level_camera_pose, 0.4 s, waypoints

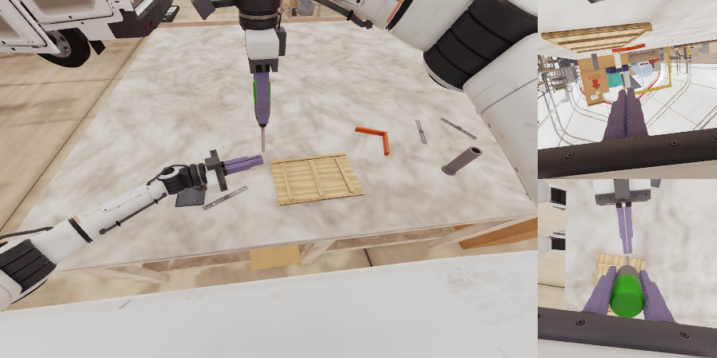R -17 265 379, 0 100 0, -14 0 99, 38. L -33 438 375, 93 7 37, -37 0 93, 2. Base. Camera 558, 0 82 57, 100 0 0
R496566345500600500486500599038 L492610344593507537463500593002 B500500500

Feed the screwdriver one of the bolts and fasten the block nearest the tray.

R496566345500600501486499599028 L493606344593507537463500593005
